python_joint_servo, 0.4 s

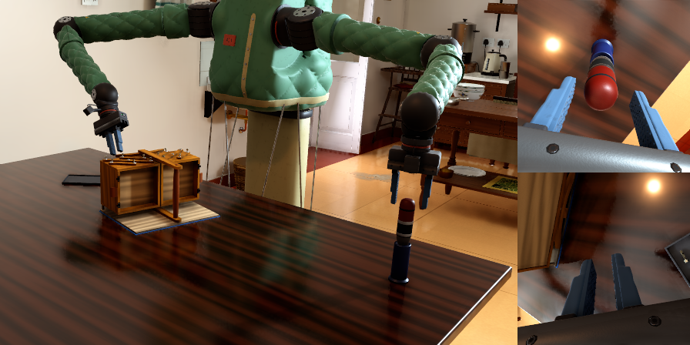R joints 80 56 -109 123 -119 31 63, 637 -114 125, 26 58 -77, 32 -81 -49, 19. L joints 64 82 -74 70 90 -79 2, 650 925 201, 0 0 -100, -26 97 0, 59. Torso joints 752. Camera 1955 1449 631, -78 -57 -27, -60 80 5
right.servo_j([1.392, 0.970, -1.907, 2.145, -2.080, 0.548, 1.098])
right.gripper.move(0.019)
left.servo_j([1.121, 1.439, -1.291, 1.219, 1.575, -1.385, 0.035])
left.gripper.move(0.059)
torso.move(0.752)

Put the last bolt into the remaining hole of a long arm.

right.servo_j([1.265, 1.040, -1.902, 2.122, -2.504, 0.489, 0.964])
right.gripper.move(0.020)
left.servo_j([1.120, 1.437, -1.292, 1.217, 1.575, -1.381, 0.034])
torso.move(0.755)
